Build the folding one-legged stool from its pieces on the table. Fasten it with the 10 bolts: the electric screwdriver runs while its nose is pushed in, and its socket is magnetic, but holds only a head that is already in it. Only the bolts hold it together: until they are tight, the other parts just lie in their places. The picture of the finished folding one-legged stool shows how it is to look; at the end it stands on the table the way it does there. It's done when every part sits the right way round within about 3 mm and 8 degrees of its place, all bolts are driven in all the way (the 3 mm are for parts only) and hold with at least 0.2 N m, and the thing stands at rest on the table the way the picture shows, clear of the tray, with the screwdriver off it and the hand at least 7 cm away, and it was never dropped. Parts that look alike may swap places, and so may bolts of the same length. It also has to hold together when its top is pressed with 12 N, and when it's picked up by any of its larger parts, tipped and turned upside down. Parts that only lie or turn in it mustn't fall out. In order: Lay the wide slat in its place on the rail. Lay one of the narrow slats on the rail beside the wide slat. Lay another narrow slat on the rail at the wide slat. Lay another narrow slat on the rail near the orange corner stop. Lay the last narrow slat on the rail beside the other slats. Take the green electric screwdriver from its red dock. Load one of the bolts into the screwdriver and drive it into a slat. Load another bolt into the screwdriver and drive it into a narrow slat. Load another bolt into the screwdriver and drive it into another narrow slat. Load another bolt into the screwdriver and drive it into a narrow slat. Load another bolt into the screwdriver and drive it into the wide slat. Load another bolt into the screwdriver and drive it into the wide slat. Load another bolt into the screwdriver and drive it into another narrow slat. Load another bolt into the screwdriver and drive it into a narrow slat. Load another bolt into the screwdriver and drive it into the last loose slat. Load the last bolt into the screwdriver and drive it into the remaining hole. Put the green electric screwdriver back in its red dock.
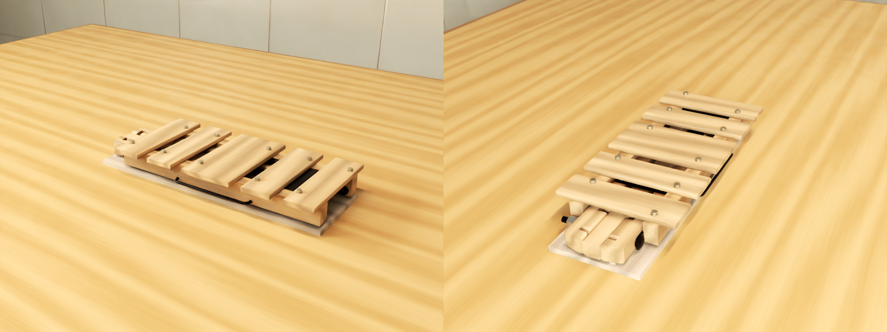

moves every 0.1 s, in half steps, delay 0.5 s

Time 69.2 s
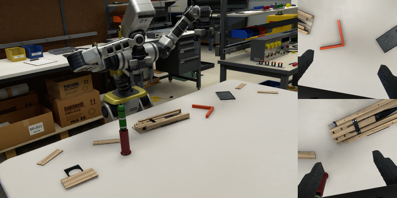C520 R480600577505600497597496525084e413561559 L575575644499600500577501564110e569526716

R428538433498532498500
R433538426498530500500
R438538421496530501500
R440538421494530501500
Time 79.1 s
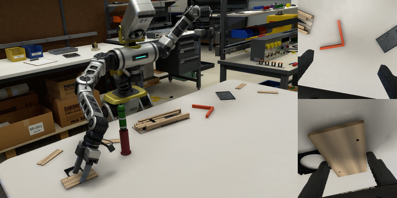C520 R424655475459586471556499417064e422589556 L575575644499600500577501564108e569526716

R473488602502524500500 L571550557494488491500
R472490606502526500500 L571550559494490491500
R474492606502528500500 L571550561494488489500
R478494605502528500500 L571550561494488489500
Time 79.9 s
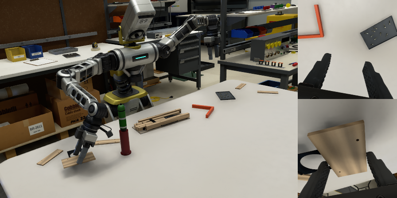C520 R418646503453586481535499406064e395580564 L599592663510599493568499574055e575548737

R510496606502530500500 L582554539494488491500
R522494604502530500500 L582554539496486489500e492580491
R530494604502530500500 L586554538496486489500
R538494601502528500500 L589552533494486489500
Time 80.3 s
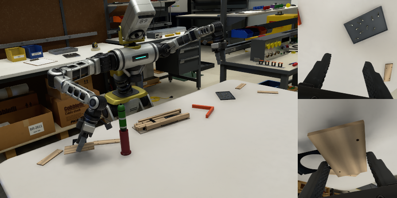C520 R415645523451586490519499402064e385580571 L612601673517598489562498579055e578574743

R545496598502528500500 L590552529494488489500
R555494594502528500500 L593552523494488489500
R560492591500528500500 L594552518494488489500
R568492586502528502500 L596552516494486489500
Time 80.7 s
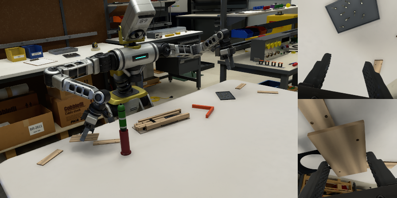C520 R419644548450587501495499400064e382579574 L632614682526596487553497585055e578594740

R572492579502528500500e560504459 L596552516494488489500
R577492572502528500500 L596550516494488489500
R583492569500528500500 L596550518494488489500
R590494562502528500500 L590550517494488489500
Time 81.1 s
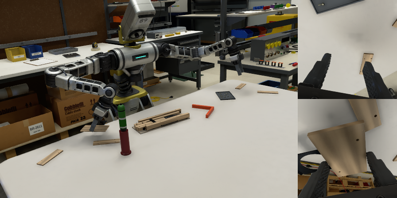C520 R428643565451587510478499402064e386580570 L649625686533593485546498589055e579596738

R597494554502530500500 L584552516494488489500
R601494544502530500500e595504472 L561550514
R603496535500528498500 L532548509499496496500
R604494527500528498500 L511534506499496496500
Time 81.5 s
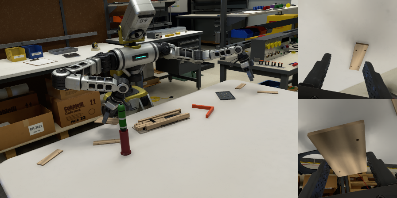C520 R446641583454587520457498410064e400581561 L671637690541590484538500593055e583601726

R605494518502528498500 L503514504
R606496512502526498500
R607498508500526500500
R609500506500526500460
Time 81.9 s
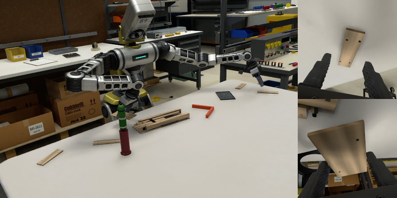C520 R466640593460587529439499420064e420583555 L683648691546587483533501594055e587603713

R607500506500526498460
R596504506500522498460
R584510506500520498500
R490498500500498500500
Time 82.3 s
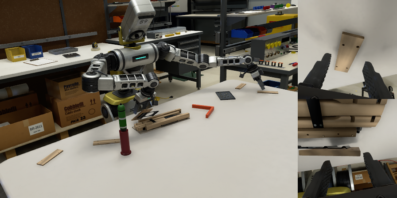C520 R489639595466587537425499434054e438584555 L684650692547587484532501595055e587604714

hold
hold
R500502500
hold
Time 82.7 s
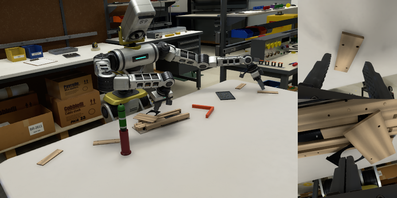C520 R507639596472587542416499446000e454585558 L684650692547587484532501595055e587604714

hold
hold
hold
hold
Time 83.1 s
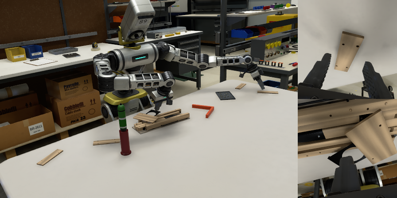C520 R504639596471587541417499444000e450585557 L684650692547587484532501595055e587603714

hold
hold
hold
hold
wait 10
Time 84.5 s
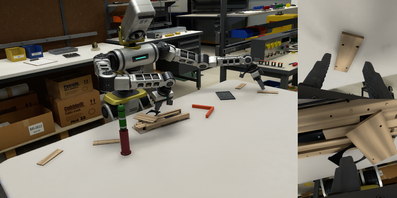C520 R504639596471587541417499444000e449585557 L684650692547587484532501595055e587603714

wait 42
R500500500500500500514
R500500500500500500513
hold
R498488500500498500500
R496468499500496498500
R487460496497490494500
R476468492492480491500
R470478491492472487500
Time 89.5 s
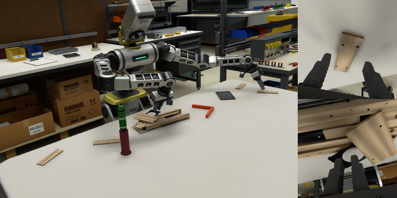C520 R504639596471587541417499444013e449585557 L684650692547587484532501595055e587603714

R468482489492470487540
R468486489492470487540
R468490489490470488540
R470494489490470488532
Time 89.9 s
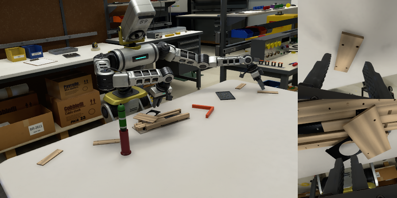C520 R501632596472589536422501437013e447581556 L684650692547587484532501595055e587603714

R472498491492472489500
R478512492494478491500
R487528496497488494500
R494528499
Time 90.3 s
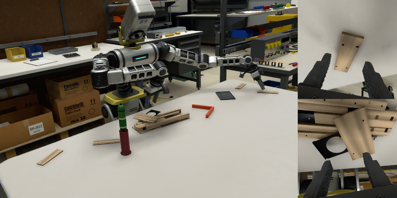C520 R494629593474594524438503421064e441578555 L684650692547587484532501595055e587603714

R498514500
hold
hold
hold
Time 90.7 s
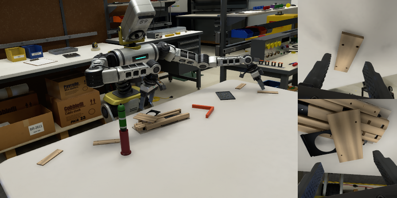C520 R489632592477596515452503412085e436579554 L684650692547587484532501595055e587603714

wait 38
R500508498497502494500
R500518498494506487500
R497528496492508479500
R497534496492510475500
R498534498492510477500
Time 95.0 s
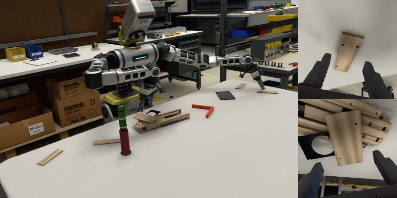C520 R489633592477596516452503412085e435580554 L684650692547587484532501595055e587603714

R500530500495508481500
R500528500496506489500
R500528500
R500526500
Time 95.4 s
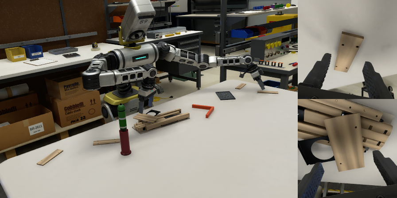C520 R489638591489599512448504414085e428582554 L684650692547587484532501595055e587603714

R498524500
R498516500
hold
hold
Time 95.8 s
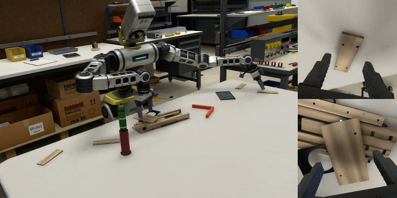C520 R489645591500600508444507417085e424585555 L684650692547587484532501595055e587603714

R500498500500500500460
R500498500500500500460
R500500500500500500460
R500500500500500500490
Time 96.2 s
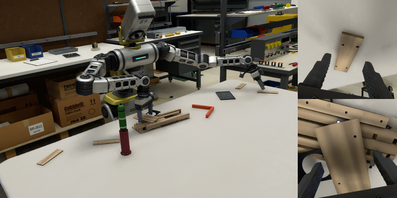C520 R488649591500600508444507417085e423587555 L684650692547587484532501595055e587603714

R500500500500500500490
R500500502500500500490
hold
R500500500
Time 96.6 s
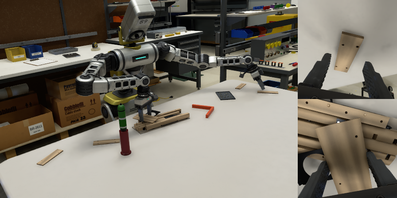C520 R488648591500600508444507417064e423587555 L684650692547587484532501595055e587603714

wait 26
R502486500e502486498 L500490500
R504468501500502500500 L500476500
R521462504498510500500 L500478500
R542468507496522501500 L500494498
R559480510494530501500 L500514498
R563490513494532501500 L500526498
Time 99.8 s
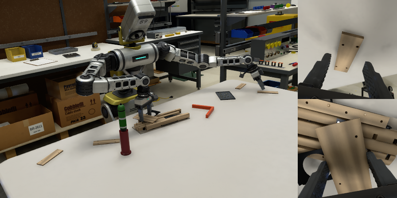C520 R488648591500600508444507417064e424586555 L684649692547587484532501595055e587603714

R561496514494532501500 L500522500
R561498514494532501500
R559506510494530501500
R550514508494526501500
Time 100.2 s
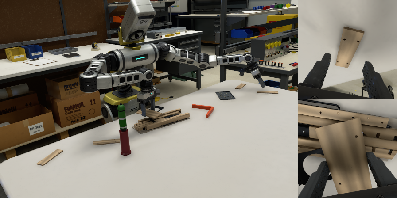C520 R496641593501600506433505426064e433583554 L684648691547587484532501595055e587603714

R531524505496516501500
R514528502498506500500
R504524499500502500500
R500512500
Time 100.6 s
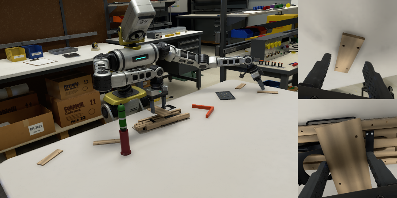C520 R509641595500600501418501443064e448583556 L684651691547587484532501595055e587604714

R500504500
hold
hold
hold
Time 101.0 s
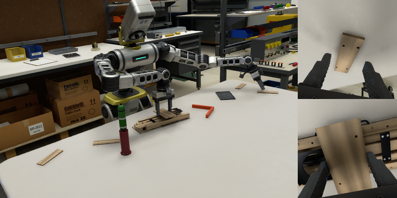C520 R514646596499600499414499450064e453586558 L684651691547587484532501595055e587604714

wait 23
R498502502 L502510500500502500500
R498506502502500500500 L502520500
R498510500 L502526498500502500500
R500508498 L502524500500502498500
R500506500 L502520500
R500506500 L500514500
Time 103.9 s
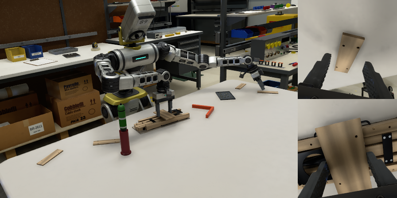C520 R513647596500600499414499450064e453586558 L684651691547587484532501595055e587604713

R500506500
R500504500 L500504500500500500460
R500504502 L500504500500500500460
R500504502 L500504498500502502462
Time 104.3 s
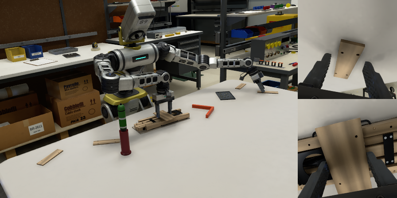C520 R513648596500600500414500450064e452587558 L684656691547586483533501594055e587605712

R500506502
R500508502
L500502498498500500500
hold
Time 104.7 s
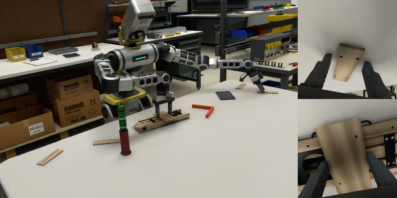C520 R513649596500600500414500450064e453588558 L684657691548586483533500594035e587605712

hold
hold
hold
hold
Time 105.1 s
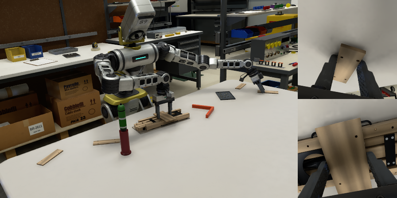C520 R513650596500600500414500450064e453588558 L684657691547586483534500594035e587605711

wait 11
L500504498500500500500
hold
hold
hold
hold
hold
hold
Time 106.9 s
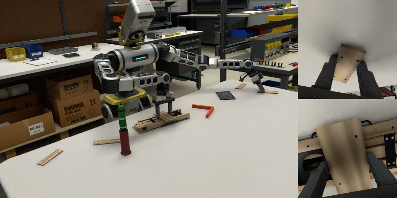C520 R513650596500600500414500450064e453588558 L684657691548586483534500594035e587605711

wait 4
R500508500502500500514
R500508500502500500505
hold
R500508500500500500500
hold
hold
R500498502 L500500498
R500488500 L495482497498500502500
R500474500 L489460494
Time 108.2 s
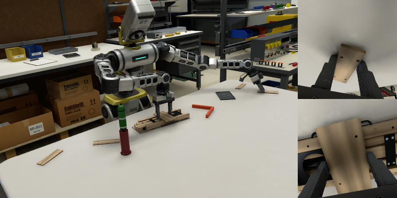C520 R513650596499600500414500450069e453588558 L684657691548586483534500594035e587605711

R500460502502500500500 L467448485493498509500
R505452503506502497500e493474497 L442450471489498518500
R515452507515506491500 L424454460484498525500e487500541
R524458510524510484500e477496494 L413456454482496527500
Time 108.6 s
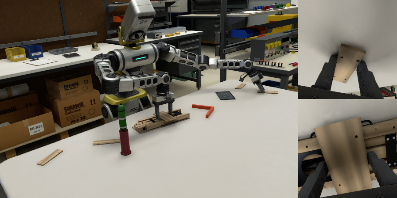C520 R513650596500600500414500450069e452588558 L684656691547587482534501594035e587605712

R528466511529510481500 L408462449481496532500
R528464511531510480480 L410456447481496530500
R526472512531510482500 L408458447481496530500
R526470512529512481500 L408458449481496530500
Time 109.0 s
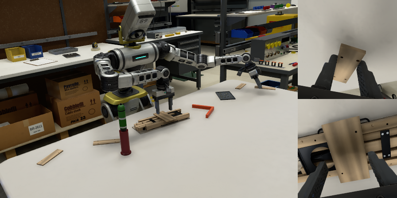C520 R515639597504600508412508452069e451584557 L671644684536590476531513594035e584604720

R527468514529512481500 L406458451481498532500
R528466511529512481500 L404460450481498532500
R530466509529510481500 L406458451481496530500
R528466509531510480500 L408458451481496530500e493514507
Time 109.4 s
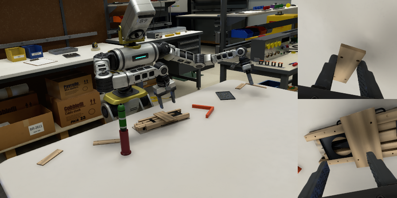C520 R521632599519594529412529463049e445586556 L651635673518592464523531592035e582606726

R528464511531512480500 L409456453481496530500e496504513
R530464511529512481500 L411454452481496530500e494500515
R530464511529512481500 L410454449479496530500e494498511
R528466509529510481500 L409456445479496532500
